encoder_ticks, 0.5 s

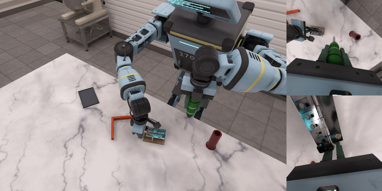R joints 114 9 -102 66 90 -76 128, 586 -35 14, 0 0 -100, 94 35 0, 13. L joints 136 34 -86 97 -74 101 -95, 505 150 278, -1 -1 -100, -34 94 0, 35. Torso joints 364. Base. Camera 990 261 798, -58 -40 -71, -58 81 1
3350,2146,890,2801,3072,1183,3499,13,3600,2430,1070,3147,1202,3200,968,35,364,0,0,2048

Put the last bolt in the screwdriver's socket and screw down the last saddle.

3355,2171,899,2806,3073,1175,3416,11,3601,2430,1070,3147,1203,3201,968,0,364,0,0,2048
